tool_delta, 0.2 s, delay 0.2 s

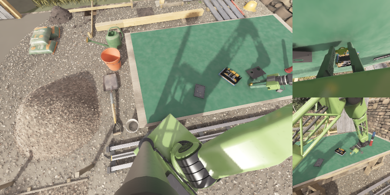R 842 697 379, -47 85 23, -50 -4 -86, 33. Base. Camera 713, 0 93 36, 100 0 0

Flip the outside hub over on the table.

R504498508503499496468
